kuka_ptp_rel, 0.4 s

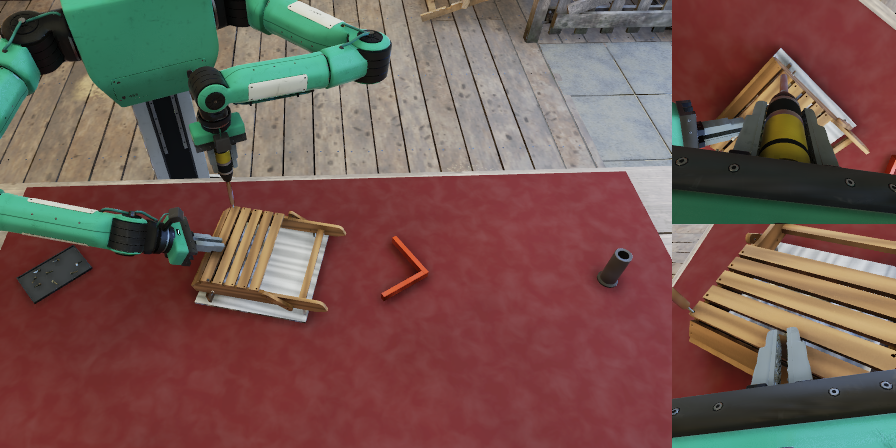R joints 75 40 -97 100 -61 30 -54, 565 -10 95, 2 82 -57, 100 -3 0, 7. L joints 90 29 -83 119 -87 96 -92, 456 62 228, 0 0 -100, 3 100 0, 34. Torso joints 598. Base. Camera 1401 -94 1136, -58 27 -77, 41 91 1

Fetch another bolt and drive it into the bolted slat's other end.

R: PTP_REL {A1 -0.03, A2 -0.04, A3 0.04, A4 -0.09, A5 0.06, A6 0.06, A7 -0.05}
R: GRIP(8.7)
L: PTP_REL {A1 -0.44, A2 0.05, A3 -0.34, A4 0.03, A5 -0.58, A6 -0.31, A7 -0.08}
L: GRIP(0.3)
